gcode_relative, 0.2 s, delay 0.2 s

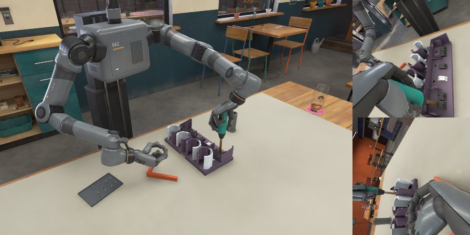R 465 -127 104, -2 100 7, 85 5 -53, 0, tips 18 39 107, 24 51 109, 6 44 68, -13 42 60. L 624 71 171, 16 -4 -99, 86 50 12, 28, tips 17 -25 123, 26 -71 124, 6 -69 124, -14 -43 56. Base. Camera 1042 -695 731, -57 64 -51, 75 66 -1

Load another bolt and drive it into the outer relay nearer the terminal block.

T2 G91 G1 X0.1 Y-0.4 Z5.1 A0.0 B0.0 C0.0 S12.4
